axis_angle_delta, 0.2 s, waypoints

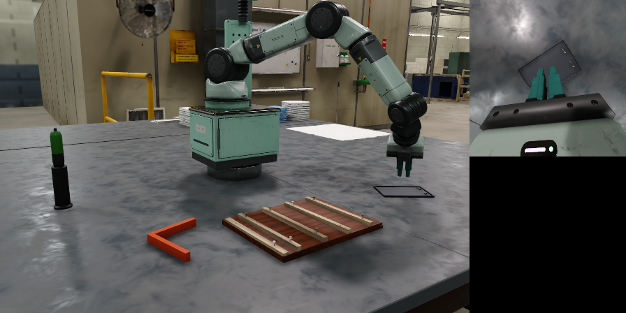R 449 329 72, -26 42 -87, 82 58 3, 11. Camera 1164 -663 371, -85 48 -22, 50 87 0

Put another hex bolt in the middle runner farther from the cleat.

position: 0.7 4.8 -1.6; rotation: 0.64 0.65 0.41 8.5
